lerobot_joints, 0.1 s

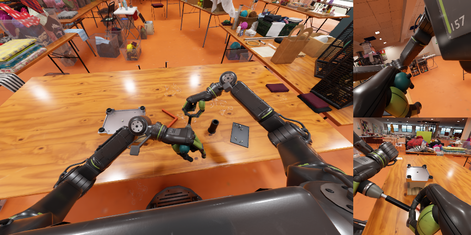R joints 48 40 -42 90 109 -83 -22, 421 -118 184, -49 32 -81, 37 92 14, 0, tips 18 41 106, 19 54 108, 7 45 62, -10 43 56, -22 41 51. L joints 32 21 -51 117 101 -62 -31, 230 -98 208, -46 -52 -72, 7 79 -61, 20, tips 15 -22 124, 15 -71 125, 7 -44 75, -10 -37 71, -21 -33 68. Torso joints 411. Base. Head -8 52. Camera 97 -11 613, 61 -8 -79, -14 -99 0
{"right_j1.pos": 47.9, "right_j2.pos": 40.4, "right_j3.pos": -41.6, "right_j4.pos": 90.2, "right_j5.pos": 109.2, "right_j6.pos": -82.8, "right_j7.pos": -22.1, "right_grip.pos": 0, "right_thumb_x.pos": 17.6, "right_thumb_y.pos": 40.7, "right_thumb_z.pos": 105.9, "right_index_x.pos": 18.8, "right_index_y.pos": 53.8, "right_index_z.pos": 107.7, "right_middle_x.pos": 6.6, "right_middle_y.pos": 44.7, "right_middle_z.pos": 62.3, "right_ring_x.pos": -9.8, "right_ring_y.pos": 43.4, "right_ring_z.pos": 55.8, "right_little_x.pos": -22.2, "right_little_y.pos": 41.4, "right_little_z.pos": 50.7, "left_j1.pos": 32.4, "left_j2.pos": 20.8, "left_j3.pos": -50.9, "left_j4.pos": 117.0, "left_j5.pos": 100.7, "left_j6.pos": -62.0, "left_j7.pos": -31.1, "left_grip.pos": 21, "left_thumb_x.pos": 14.7, "left_thumb_y.pos": -22.3, "left_thumb_z.pos": 124.0, "left_index_x.pos": 14.8, "left_index_y.pos": -71.4, "left_index_z.pos": 125.2, "left_middle_x.pos": 6.8, "left_middle_y.pos": -43.7, "left_middle_z.pos": 74.6, "left_ring_x.pos": -9.5, "left_ring_y.pos": -36.7, "left_ring_z.pos": 71.1, "left_little_x.pos": -21.4, "left_little_y.pos": -33.4, "left_little_z.pos": 68.3, "t1.pos": 410.9, "forward.pos": 0.0, "left.pos": 0.0, "turn_left.pos": 0.0, "pan.pos": -7.8, "tilt.pos": 51.8}

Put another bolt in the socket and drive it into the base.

{"right_j1.pos": 41.7, "right_j2.pos": 42.9, "right_j3.pos": -37.7, "right_j4.pos": 92.7, "right_j5.pos": 113.6, "right_j6.pos": -75.8, "right_j7.pos": -27.3, "right_grip.pos": 0, "right_thumb_x.pos": 20.8, "right_thumb_y.pos": 51.8, "right_thumb_z.pos": 99.1, "right_index_x.pos": 21.2, "right_index_y.pos": 41.7, "right_index_z.pos": 99.6, "right_middle_x.pos": 6.6, "right_middle_y.pos": 44.8, "right_middle_z.pos": 62.7, "right_ring_x.pos": -9.8, "right_ring_y.pos": 43.6, "right_ring_z.pos": 55.6, "right_little_x.pos": -21.9, "right_little_y.pos": 41.4, "right_little_z.pos": 51.1, "left_j1.pos": 32.8, "left_j2.pos": 20.8, "left_j3.pos": -50.9, "left_j4.pos": 117.1, "left_j5.pos": 100.6, "left_j6.pos": -62.1, "left_j7.pos": -30.8, "left_grip.pos": 21, "left_thumb_x.pos": 14.7, "left_thumb_y.pos": -22.3, "left_thumb_z.pos": 125.0, "left_index_x.pos": 14.7, "left_index_y.pos": -71.4, "left_index_z.pos": 125.2, "left_middle_x.pos": 6.9, "left_middle_y.pos": -43.8, "left_middle_z.pos": 73.3, "left_ring_x.pos": -9.6, "left_ring_y.pos": -41.8, "left_ring_z.pos": 60.1, "left_little_x.pos": -22.5, "left_little_y.pos": -40.4, "left_little_z.pos": 52.3, "t1.pos": 410.0, "forward.pos": 0.0, "left.pos": 0.1, "turn_left.pos": 0.0, "pan.pos": -7.8, "tilt.pos": 51.8}
